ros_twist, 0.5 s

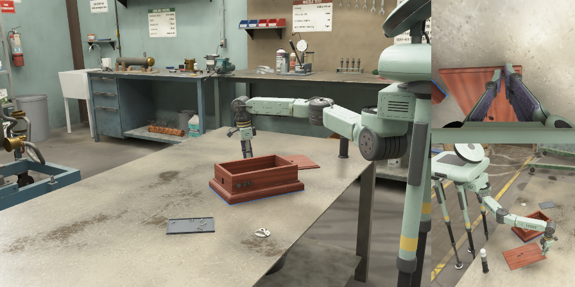R 845 -235 790, -10 -7 -99, 67 -74 -2, 6. Base. Camera -55 1309 1359, 55 -79 -27, -82 -57 -3

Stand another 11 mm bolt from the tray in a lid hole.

twist: {linear: {x: 0.000, y: 0.000, z: 0.000}, angular: {x: 0.00, y: 0.00, z: 0.00}}
gripper: {position: 0.021}
cmd_vel: {linear: {x: 0.000, y: 0.000}, angular: {z: 0.000}}
